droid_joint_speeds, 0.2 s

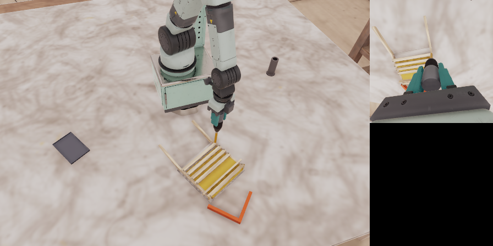R joints -15 21 -1 139 0 21 -13, 303 46 194, 0 -1 -100, -45 89 0, 36. Camera 901 -280 1010, -59 19 -78, 30 95 0

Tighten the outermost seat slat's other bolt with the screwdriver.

[0.01, -0.01, 0.00, -0.01, 0.00, 0.02, -0.01, 1.00]
